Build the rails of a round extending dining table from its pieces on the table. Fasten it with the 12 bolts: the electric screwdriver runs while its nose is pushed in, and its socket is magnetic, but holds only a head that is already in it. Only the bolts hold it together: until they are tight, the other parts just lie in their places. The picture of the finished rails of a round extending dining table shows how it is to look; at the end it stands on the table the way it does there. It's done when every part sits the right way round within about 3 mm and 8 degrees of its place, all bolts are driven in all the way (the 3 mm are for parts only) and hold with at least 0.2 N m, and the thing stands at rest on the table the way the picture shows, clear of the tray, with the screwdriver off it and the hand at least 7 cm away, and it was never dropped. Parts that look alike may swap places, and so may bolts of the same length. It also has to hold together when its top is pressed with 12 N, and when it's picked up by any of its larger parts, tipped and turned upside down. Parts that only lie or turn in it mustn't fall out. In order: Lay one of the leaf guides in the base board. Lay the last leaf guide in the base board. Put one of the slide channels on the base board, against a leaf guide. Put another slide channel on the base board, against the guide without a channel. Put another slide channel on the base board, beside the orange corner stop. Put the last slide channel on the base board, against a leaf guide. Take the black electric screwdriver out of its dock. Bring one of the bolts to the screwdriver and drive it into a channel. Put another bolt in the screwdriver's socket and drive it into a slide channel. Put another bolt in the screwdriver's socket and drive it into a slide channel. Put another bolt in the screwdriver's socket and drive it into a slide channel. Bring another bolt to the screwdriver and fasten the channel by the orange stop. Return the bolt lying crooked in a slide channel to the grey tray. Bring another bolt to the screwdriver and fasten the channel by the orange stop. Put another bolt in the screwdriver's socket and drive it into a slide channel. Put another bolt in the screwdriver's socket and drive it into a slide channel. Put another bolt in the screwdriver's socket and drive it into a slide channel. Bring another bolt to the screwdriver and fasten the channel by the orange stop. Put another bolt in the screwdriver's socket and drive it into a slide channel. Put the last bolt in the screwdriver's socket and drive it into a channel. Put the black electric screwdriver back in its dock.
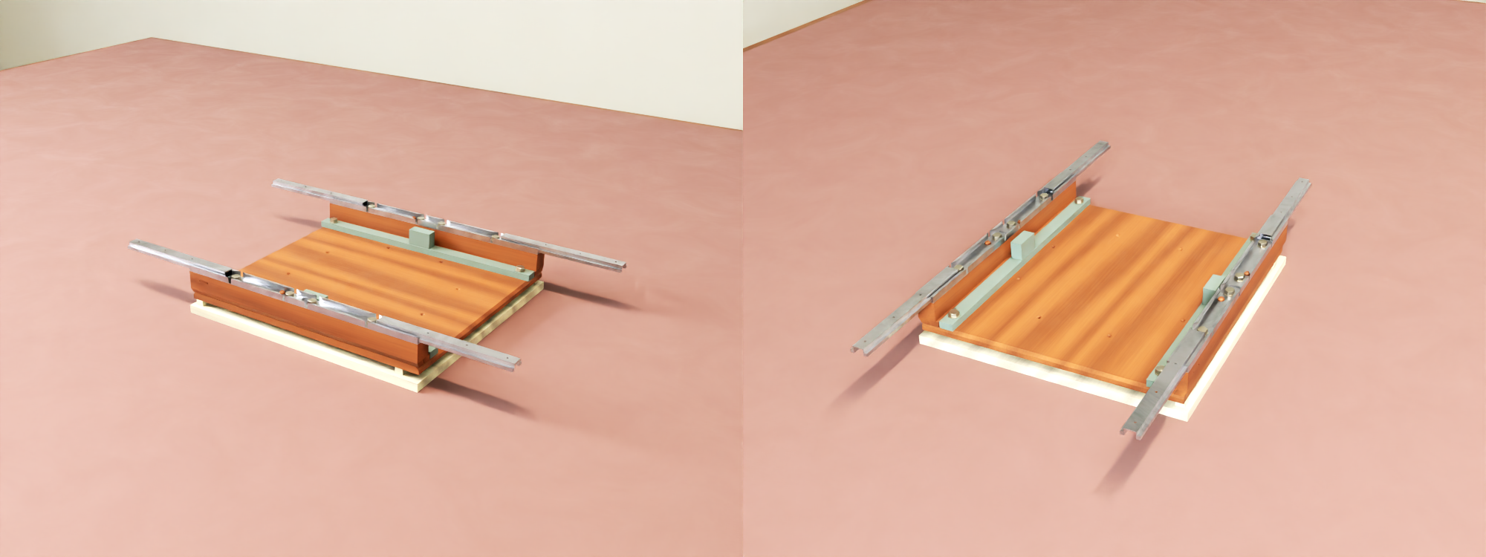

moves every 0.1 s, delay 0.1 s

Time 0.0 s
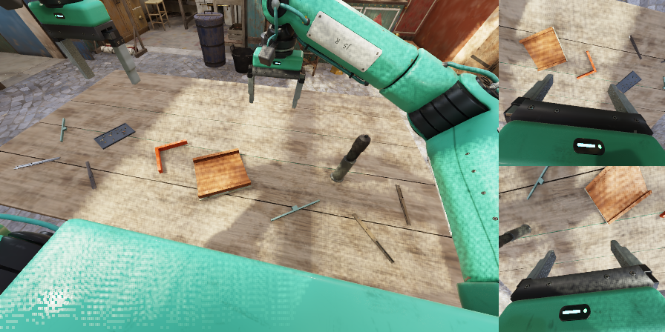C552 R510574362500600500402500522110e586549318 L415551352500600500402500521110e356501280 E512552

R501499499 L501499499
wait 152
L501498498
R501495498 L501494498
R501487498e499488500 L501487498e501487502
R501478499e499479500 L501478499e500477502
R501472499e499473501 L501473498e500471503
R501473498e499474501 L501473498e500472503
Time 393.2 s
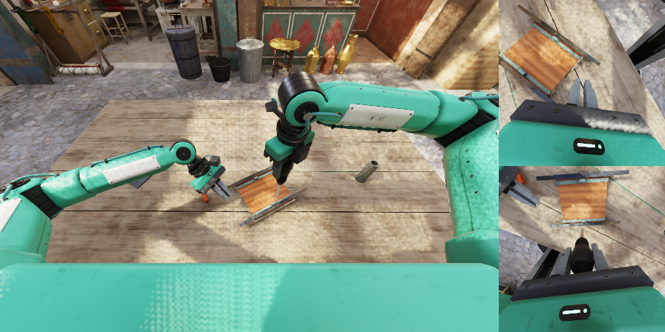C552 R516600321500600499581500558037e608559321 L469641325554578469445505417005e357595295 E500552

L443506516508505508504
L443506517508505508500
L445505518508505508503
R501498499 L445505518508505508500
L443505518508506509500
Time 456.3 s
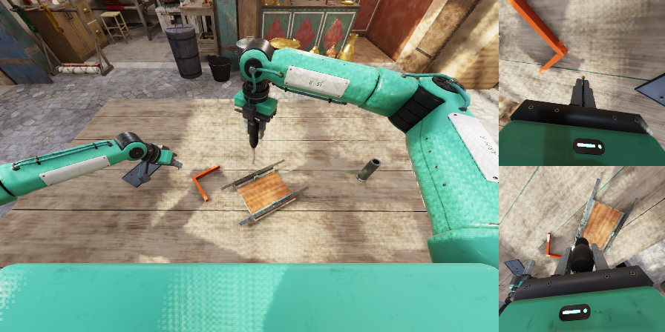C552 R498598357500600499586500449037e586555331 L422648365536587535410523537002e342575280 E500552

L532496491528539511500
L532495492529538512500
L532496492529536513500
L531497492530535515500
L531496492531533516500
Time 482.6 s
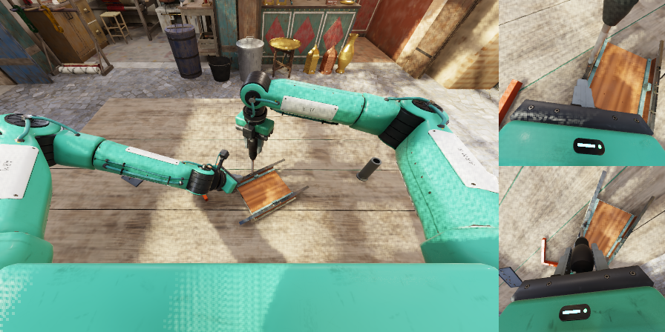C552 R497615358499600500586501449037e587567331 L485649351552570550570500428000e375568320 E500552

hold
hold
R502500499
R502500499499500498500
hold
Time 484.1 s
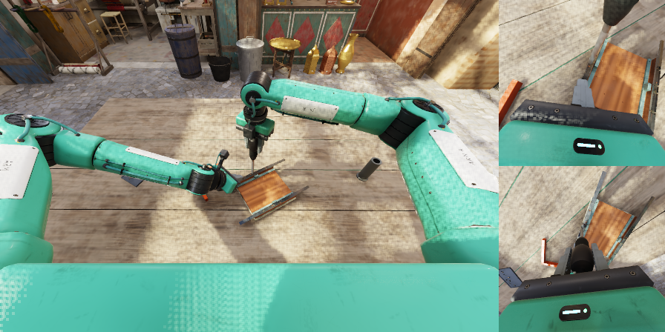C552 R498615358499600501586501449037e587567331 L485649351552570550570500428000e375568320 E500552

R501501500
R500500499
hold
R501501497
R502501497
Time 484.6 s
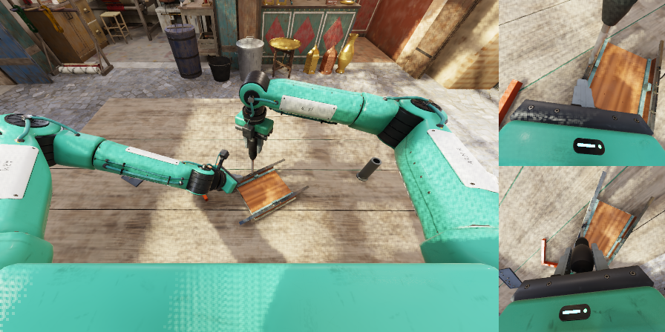C552 R497615358500600500586500449037e586567331 L485649351552570550570500428000e375568320 E500552

R503500497
R504500498
R503501499
hold
R502501500
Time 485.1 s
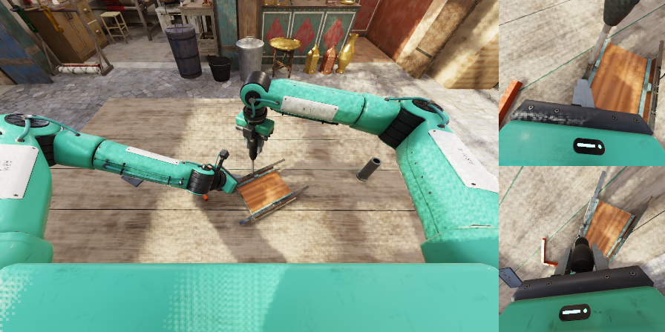C552 R497615358499600500586501449037e587567331 L485649351552570550570500428000e375568320 E500552

hold
hold
hold
Re496510500
R502502499
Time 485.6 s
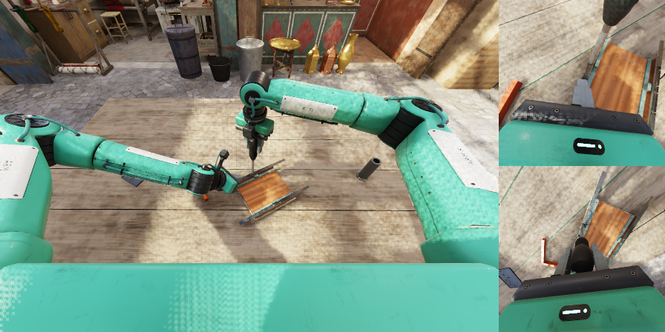C552 R497615358500600500586500449037e586568331 L485650351552570550570500428000e375568320 E500552

R500504499
R500505499
R500504499
hold
hold
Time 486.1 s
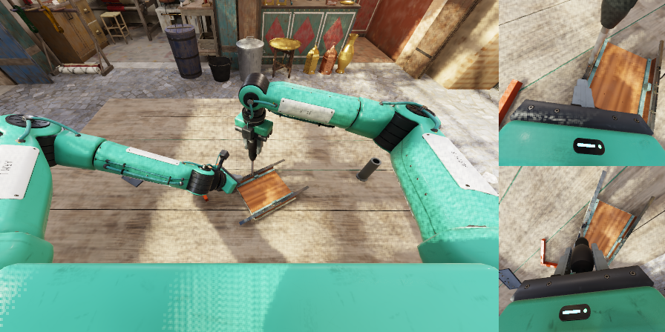C552 R497616358500600500586500449037e585570331 L485650351552570550570500428000e375568320 E500552

R501503499
hold
R501503499
R501504499
hold
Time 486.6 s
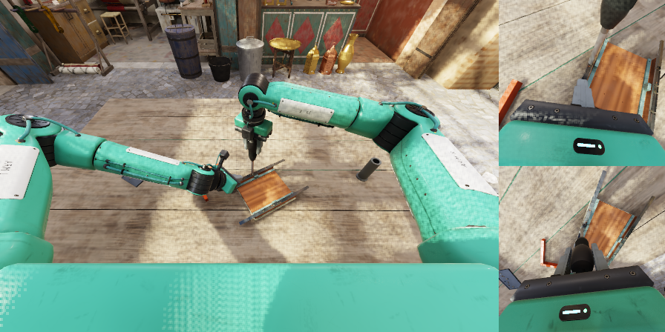C552 R497616358500600500586500449037e585570331 L485650351552570550570500428000e375568320 E500552

R502503499
hold
hold
hold
R501504499
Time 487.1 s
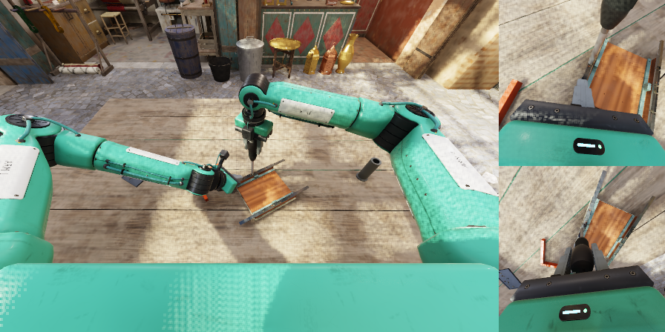C552 R497616358500600500586500449037e585570331 L485650351552570550570500428000e375568320 E500552

hold
hold
hold
hold
hold
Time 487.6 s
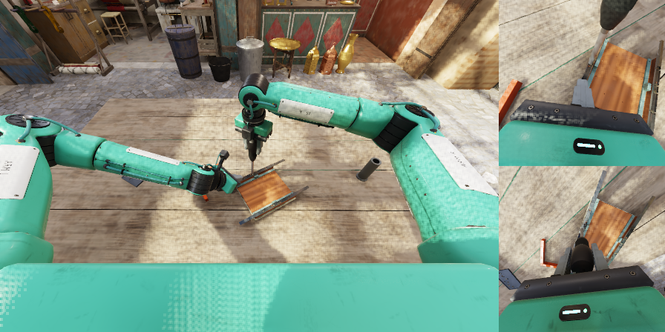C552 R497616358500600500586500449037e585570331 L485650351552570550570500428000e375568320 E500552

hold
hold
hold
hold
hold
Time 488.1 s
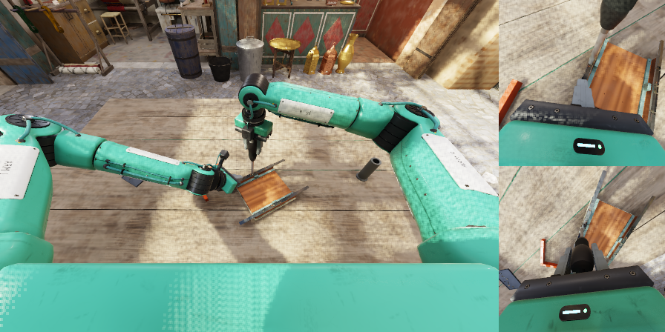C552 R497616358500600500586500449037e585570331 L485650351552570550570500428000e375568320 E500552

hold
hold
hold
hold
R501504499
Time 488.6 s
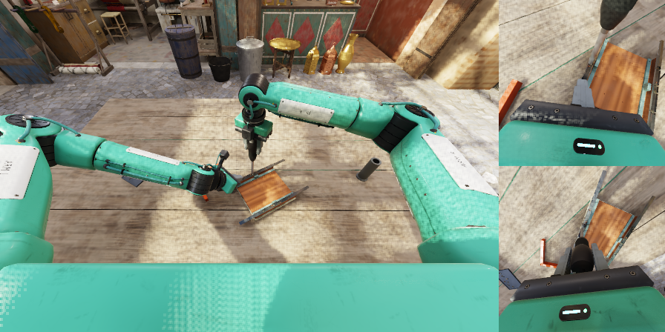C552 R497616358500600500586500449037e585570331 L485650351552570550570500428000e375568320 E500552

hold
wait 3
R501503499
hold
hold
hold
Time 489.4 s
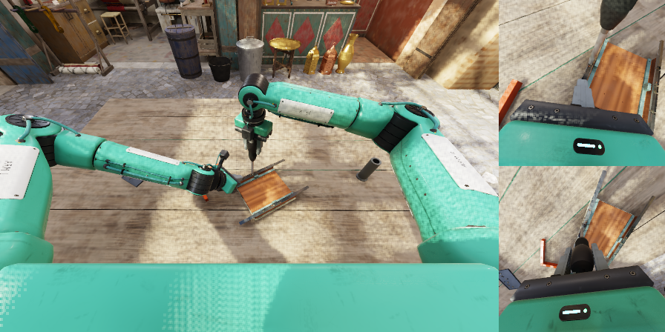C552 R497616358500600500586500448037e585570331 L485650351552570550570500428000e375568320 E500552

R502504499
hold
hold
R501503499
hold
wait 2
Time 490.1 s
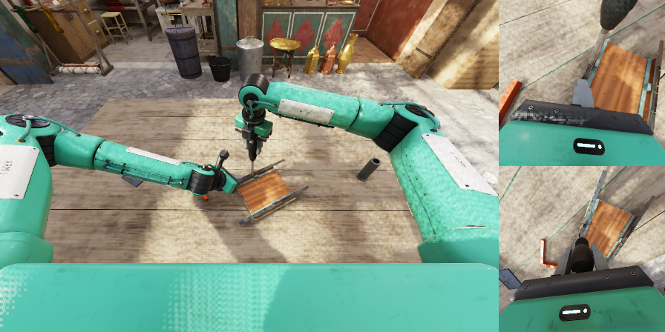C552 R497616358500600500586500449037e585570331 L485650351552570550570500428000e375568320 E500552

hold
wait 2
Re497513499
R501504499
hold
R500503500
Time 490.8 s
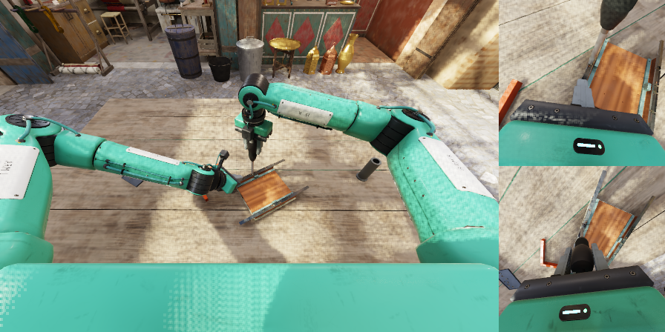C552 R497616358500600500586500449037e585573331 L485650351552570550570500428000e375568320 E500552

hold
R500504499
R501504499
hold
hold
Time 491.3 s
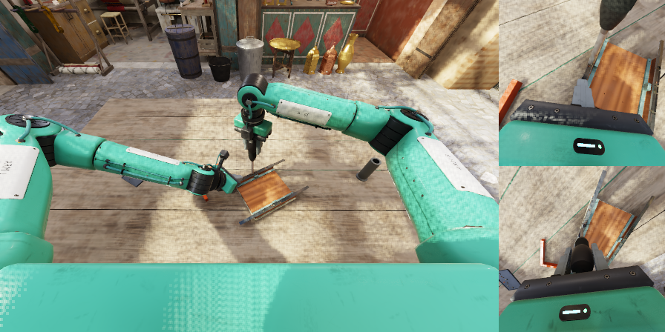C552 R497616358501600500586499449037e584573331 L485650351552570550570500428000e375568320 E500552

hold
hold
hold
hold
hold
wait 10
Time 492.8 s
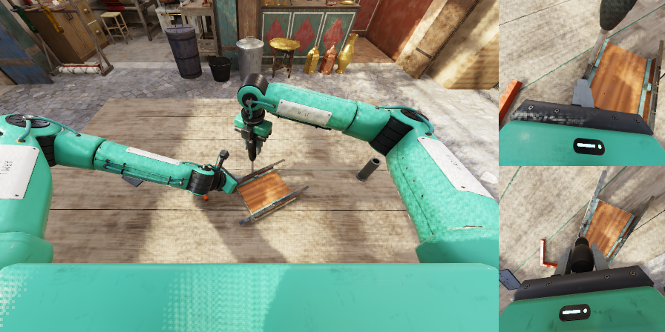C552 R497616358501600500586499449037e584573331 L485650351552570550570500428000e375568320 E500552

hold
R501504499
hold
hold
hold
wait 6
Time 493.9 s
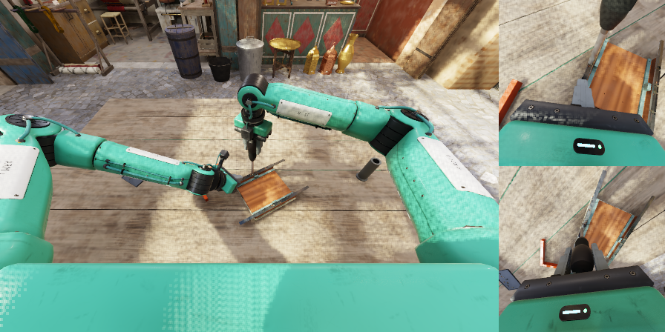C552 R497616358501600500586499449037e584573331 L485650351552570550570500428000e375568320 E500552

hold
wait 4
Re498507499
hold
hold
hold
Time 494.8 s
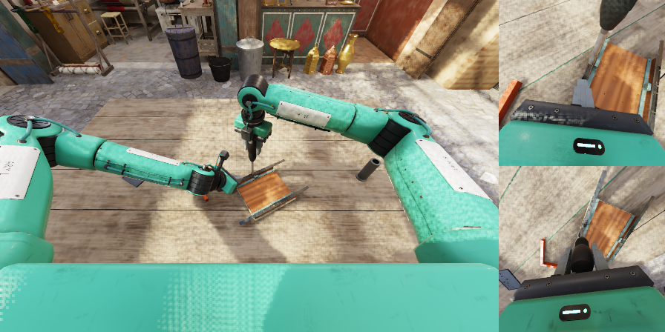C552 R497617358501600500586499449037e584575331 L485650351552570550570500428000e375569320 E500552

hold
hold
hold
hold
hold
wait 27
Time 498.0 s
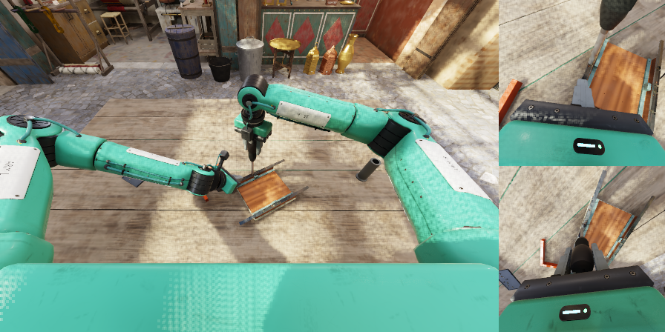C552 R497617358501600500586499449037e584575331 L485650351552570550570500428000e375569320 E500552

hold
hold
hold
hold
hold
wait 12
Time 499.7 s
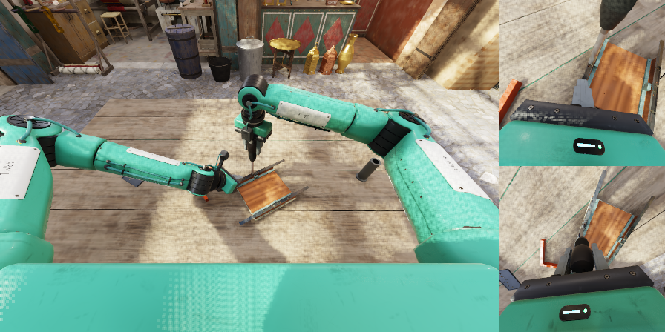C552 R497617358501600500586499449037e584575331 L485650351552570550570500428000e375569320 E500552

hold
hold
hold
hold
hold
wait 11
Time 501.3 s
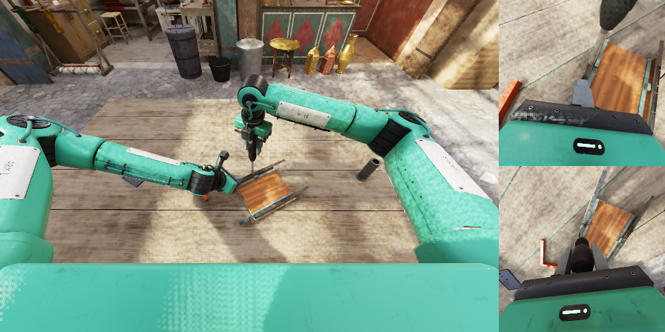C552 R497617358501600500586499449037e584575331 L485650351552570550570500428000e375569320 E500552

hold
hold
hold
hold
hold
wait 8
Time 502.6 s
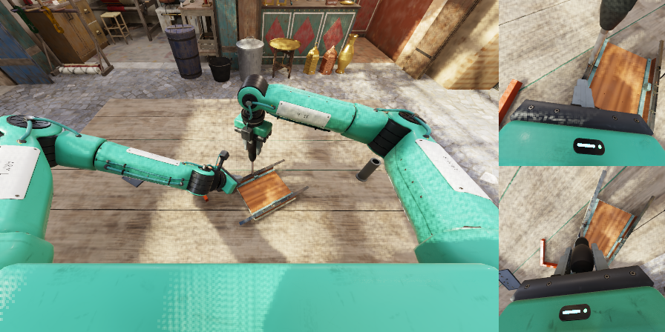C552 R497617358501600500586499449037e584575331 L485650351552570550570500428000e375569320 E500552

hold
hold
hold
hold
hold
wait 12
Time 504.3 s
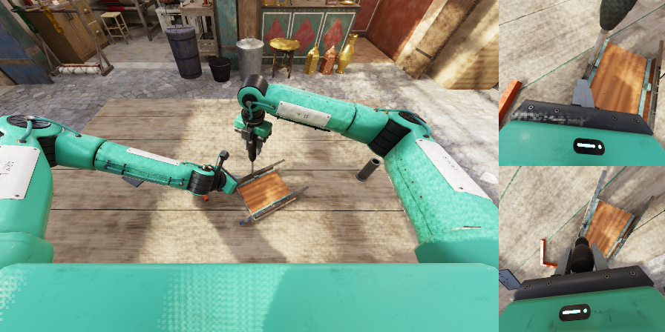C552 R497617358501600500586499449037e584575331 L485650351552570550570500428000e375569320 E500552

hold
hold
hold
hold
hold
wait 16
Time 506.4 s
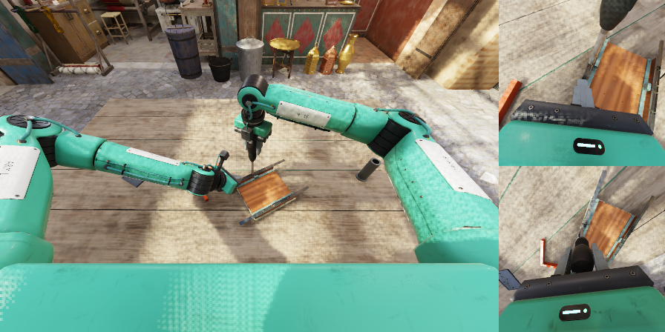C552 R497617358501600500586499449037e584575331 L485650351552570550570500428000e375569320 E500552

hold
hold
hold
hold
hold
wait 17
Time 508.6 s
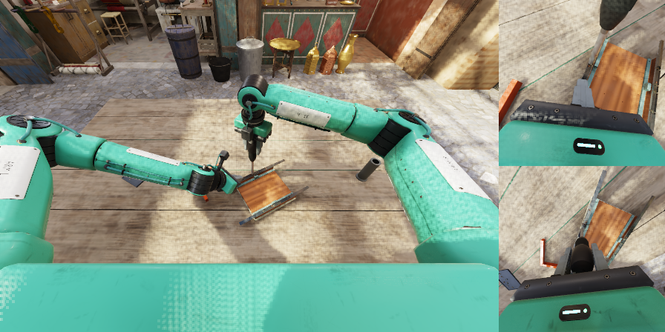C552 R497617358501600500586499449037e584575331 L485650351552570550570500428000e375569320 E500552

hold
hold
hold
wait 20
R501502500
R501501500
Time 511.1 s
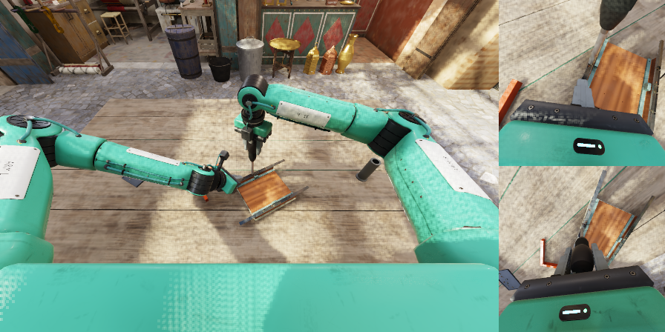C552 R497617358501600500586499449037e584575331 L485650351552570550570500428000e375569320 E500552

R501499499
R501499499
R501498499
R501497499
R500496499
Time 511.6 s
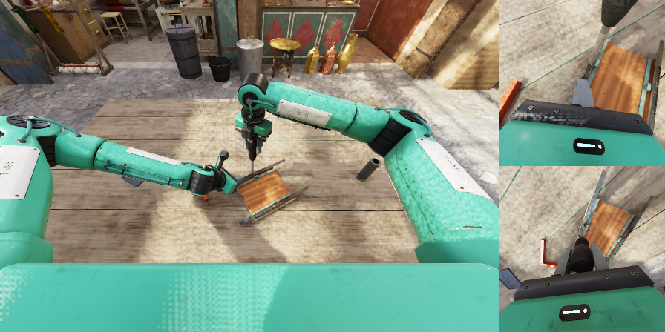C552 R497616358501600499586499449037e584574331 L485650351552570550570500428000e375569320 E500552

R500494500
R500492500
R500490500
R501490500
R501490500e501490501
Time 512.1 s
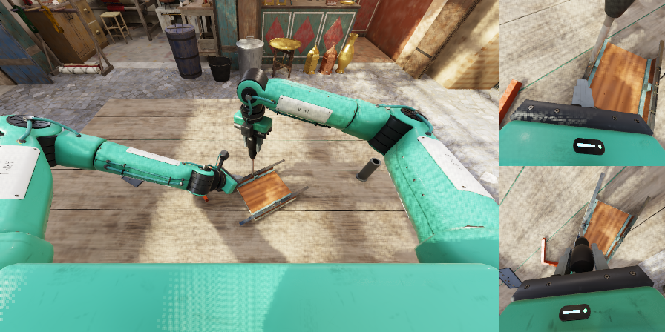C552 R497613358501600499586499449037e584573331 L485650351552570550570500428000e375569320 E500552

R501492499
hold
hold
R500499500
hold
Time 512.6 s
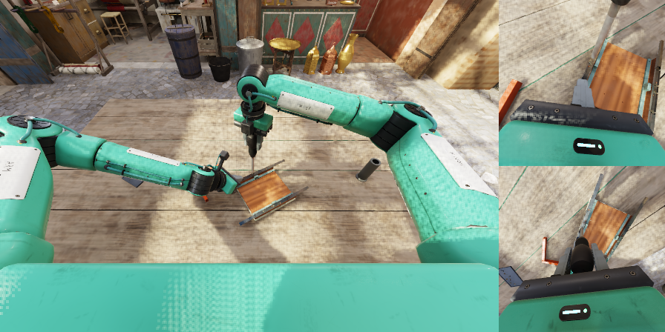C552 R497611358501600499586499449037e584570331 L485651351552570550570500428000e375569320 E500552

hold
hold
hold
hold
hold
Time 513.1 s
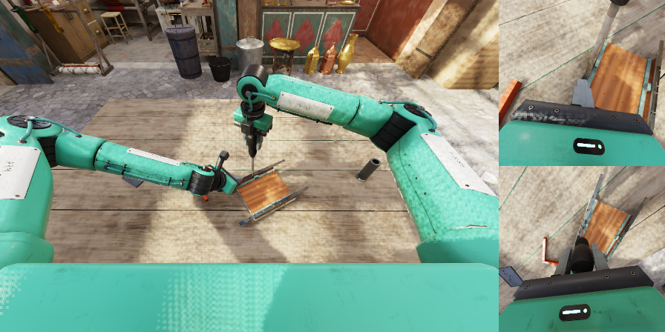C552 R497611358501600499586499449037e584570331 L485651351552570550570500428000e375569320 E500552

hold
hold
hold
hold
hold
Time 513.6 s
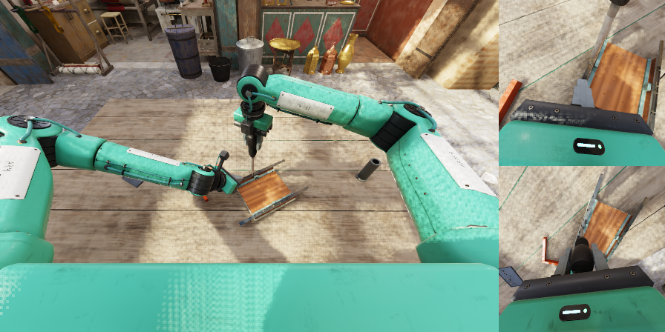C552 R497611358501600499586499449037e584570331 L485651351552570550570500428000e375569320 E500552

hold
hold
hold
hold
hold
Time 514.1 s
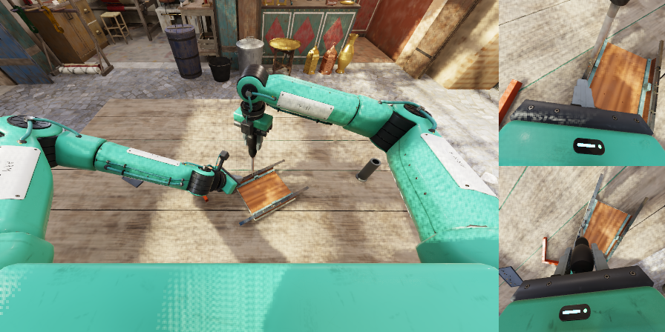C552 R497611358501600499586499449037e584570331 L485651351552570550570500428000e375569320 E500552

hold
hold
hold
hold
hold
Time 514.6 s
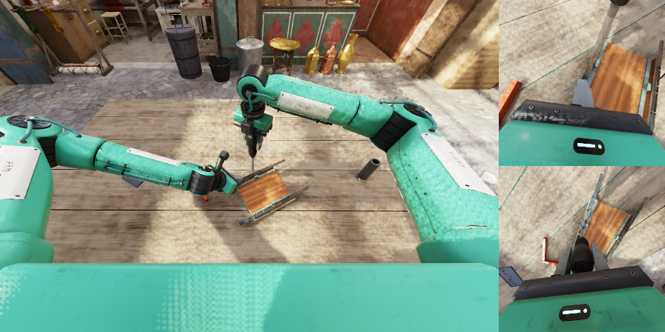C552 R497611358501600499586499449037e584570331 L485651351552570550570500428000e375569320 E500552

hold
hold
hold
hold
hold
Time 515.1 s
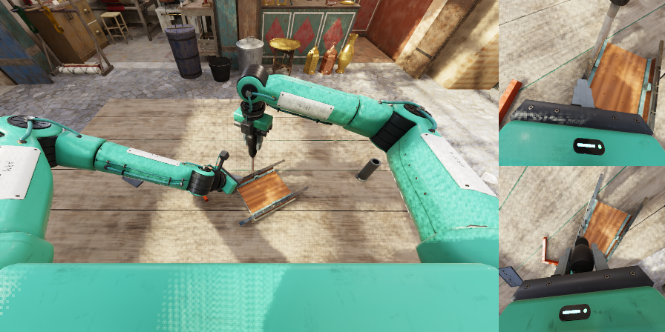C552 R497611358501600499586499449037e584570331 L485651351552570550570500428000e375569320 E500552

hold
hold
hold
hold
hold
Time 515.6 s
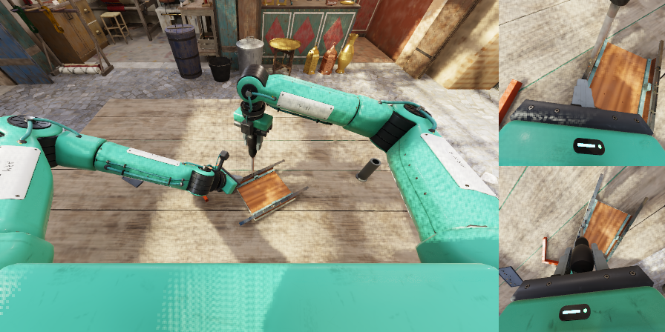C552 R497611358501600499586499449037e584570331 L485651351552570550570500428000e375569320 E500552

hold
hold
hold
hold
hold
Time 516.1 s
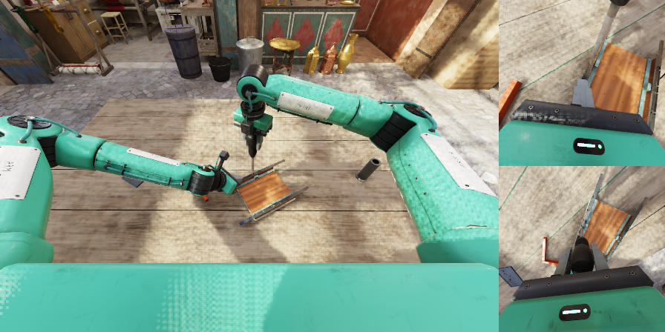C552 R497611358501600499586499449037e584570331 L485651351552570550570500428000e375569320 E500552

hold
hold
hold
hold
hold
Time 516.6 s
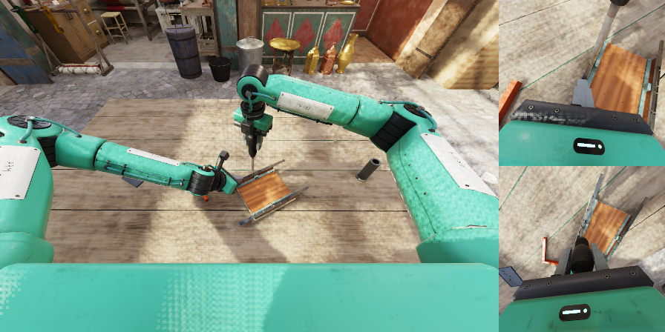C552 R497611358501600499586499449037e584570331 L485651351552570550570500428000e375569320 E500552

hold
hold
hold
hold
hold
